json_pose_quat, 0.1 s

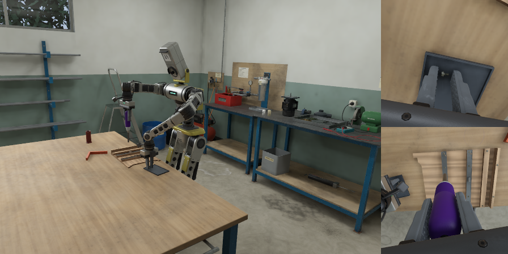R 499 52 304, 1 0 -100, 17 -98 0, 33. L 438 247 16, 0 0 -100, -98 -19 0, 20. Base. Camera 1187 1719 708, -57 -78 -25, -81 58 3
{"right": {"position": [0.499, 0.052, 0.304], "rotation": [0.001, 0.996, 0.088, 0.006], "gripper": 0.033}, "left": {"position": [0.438, 0.247, 0.016], "rotation": [0.000, -0.770, 0.637, 0.001], "gripper": 0.020}, "base": [0.000, 0.000, 0.000]}

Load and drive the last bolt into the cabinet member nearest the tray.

{"right": {"position": [0.498, 0.052, 0.305], "rotation": [0.001, 0.996, 0.088, 0.007], "gripper": 0.024}, "left": {"position": [0.438, 0.247, 0.022], "rotation": [0.000, -0.773, 0.634, 0.001]}}
